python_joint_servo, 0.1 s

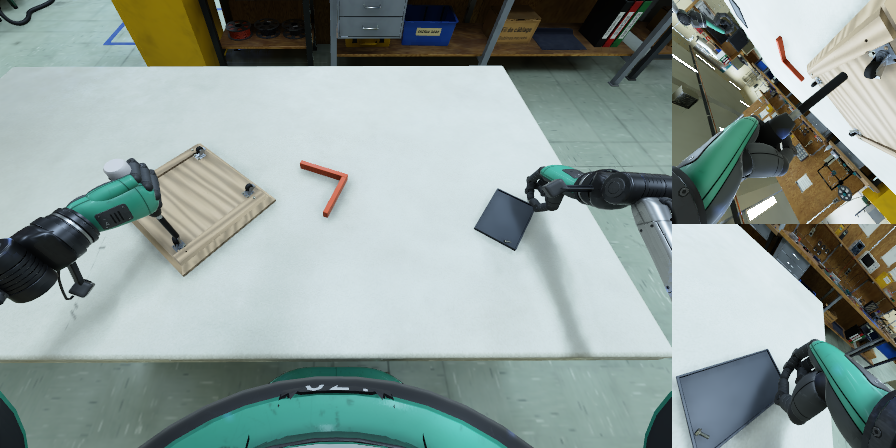R joints 4 40 7 92 42 -55 -3, 508 -443 43, 7 -1 -100, 100 -3 7, 0, tips 18 40 106, 20 52 108, 6 45 63, -11 43 56, -22 42 51. L joints -43 56 22 126 -23 2 -19, 461 342 194, 96 27 -8, -25 95 17, 0, tips 35 -64 102, 20 -38 67, 5 -37 67, -9 -33 62, -22 -32 60. Torso joints 280. Base. Head 0 52. Camera 111 0 561, 54 0 -84, 0 -100 0
right.servo_j([0.077, 0.699, 0.129, 1.611, 0.731, -0.952, -0.052])
right.gripper.move(0.000)
right.move_thumb(0.018, 0.040, 0.106)
right.move_index(0.020, 0.052, 0.108)
right.move_middle(0.006, 0.045, 0.063)
right.move_ring(-0.011, 0.043, 0.056)
right.move_little(-0.022, 0.042, 0.051)
left.servo_j([-0.753, 0.985, 0.378, 2.199, -0.400, 0.040, -0.332])
left.gripper.move(0.000)
left.move_thumb(0.035, -0.064, 0.102)
left.move_index(0.020, -0.038, 0.067)
left.move_middle(0.005, -0.037, 0.067)
left.move_ring(-0.009, -0.033, 0.062)
left.move_little(-0.022, -0.032, 0.060)
torso.move(0.280)
base.move(0.000, 0.000, 0.000)
head.move(0.001, 0.908)

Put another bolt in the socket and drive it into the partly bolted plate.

right.servo_j([0.103, 0.768, 0.098, 1.536, 1.006, -0.942, -0.362])
right.move_thumb(0.020, 0.046, 0.103)
right.move_index(0.020, 0.047, 0.105)
right.move_ring(-0.011, 0.044, 0.056)
left.servo_j([-0.760, 0.992, 0.383, 2.201, -0.396, 0.035, -0.327])
left.move_thumb(0.035, -0.066, 0.102)
left.move_index(0.020, -0.046, 0.057)
left.move_middle(0.005, -0.046, 0.062)
left.move_ring(-0.011, -0.042, 0.055)
left.move_little(-0.023, -0.042, 0.048)
head.move(0.003, 0.908)
